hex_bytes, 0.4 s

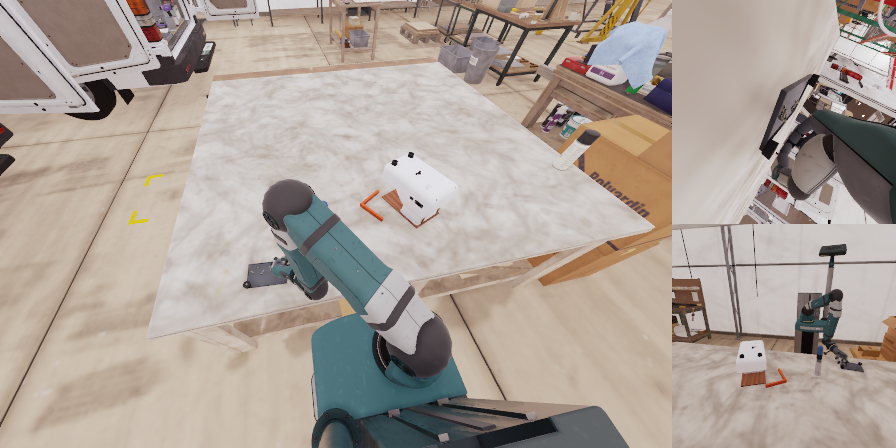R -202 768 415, -16 36 92, -97 9 -21, 0, tips 18 41 106, 19 54 107, 7 45 63. Base. Camera 801, 0 80 59, 100 0 0

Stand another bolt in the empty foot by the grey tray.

82D804812800800800FFA800800800800800800800800800800800800
